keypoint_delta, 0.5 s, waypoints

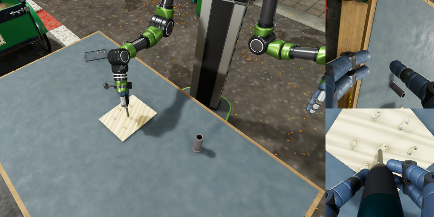R -187 861 730, 1 100 -1, -7 1 100, 20, tips 0 -20 145, 12 17 146, -12 19 146. L 612 735 584, -31 84 -45, -50 -55 -67, 26, tips 0 22 146, 12 -21 147, -12 -21 147. Base. Camera 992, 0 78 63, 100 0 0

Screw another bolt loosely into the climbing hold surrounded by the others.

R500506499499500516501500488t500521491i500484494m500482493 L499499500502504503497499497t500499500i500501500m500500500 B500499500
